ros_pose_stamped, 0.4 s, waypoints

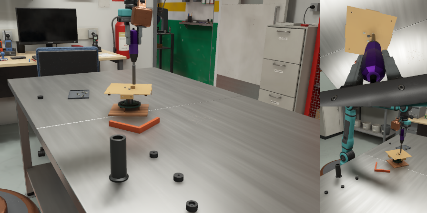R 705 13 280, 0 0 -100, 99 -12 0, 34. Base. Camera 155 -1115 398, 49 82 -29, 86 -51 2
pose: {position: {x: 0.7046, y: 0.0127, z: 0.2800}, orientation: {x: 0.747, y: 0.665, z: 0.000, w: 0.002}}
gripper: {position: 0.0336}
base: {forward: 0.0000, left: 0.0000, turn_left: 0.000}

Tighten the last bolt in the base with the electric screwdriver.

pose: {position: {x: 0.7046, y: 0.0127, z: 0.2757}, orientation: {x: 0.747, y: 0.665, z: 0.000, w: 0.001}}
gripper: {position: 0.0236}
